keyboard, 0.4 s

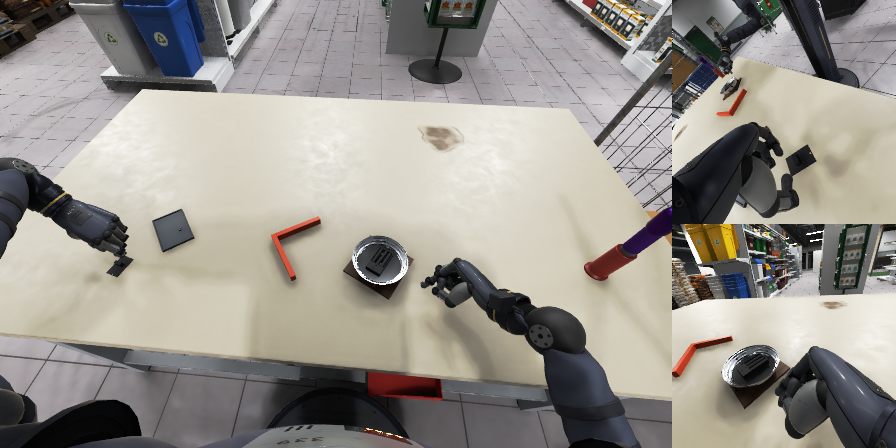R 190 548 256, -67 73 15, 13 -8 99, 0, tips 21 44 80, 17 47 124, 6 43 74, -10 40 66, -22 39 59. L -521 568 346, 0 100 0, -94 0 33, 16, tips 17 -25 106, 17 -69 108, 6 -44 74, -9 -41 66, -22 -40 59. Base. Camera 1359, 0 80 60, 100 0 0

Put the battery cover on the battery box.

L> d5 f26 s12
